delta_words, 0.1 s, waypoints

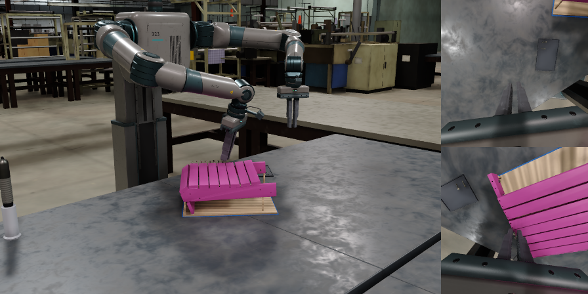R 13 456 1666, -23 96 17, -43 5 -90, 12. L 305 402 1975, 0 100 0, -97 0 -24, 12. Base. Camera 582, 0 24 97, 100 1 0

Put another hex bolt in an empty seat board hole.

R right 6 up 19 away 6 tipaway 0 L right 0 tipaway 0 B500500500
